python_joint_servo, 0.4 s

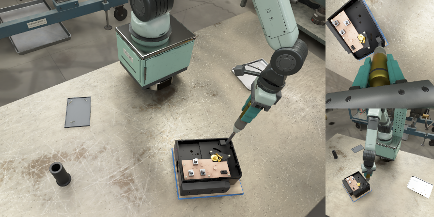R joints -6 34 5 102 -14 48 -20, 476 21 234, -2 -14 -99, -64 76 -9, 33. Camera 662 -489 829, -46 40 -80, 57 82 8
arm.servo_j([-0.109, 0.596, 0.080, 1.777, -0.242, 0.834, -0.352])
arm.gripper.move(0.033)

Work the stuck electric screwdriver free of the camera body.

arm.servo_j([-0.136, 0.596, 0.066, 1.784, -0.265, 0.821, -0.321])
arm.gripper.move(0.000)
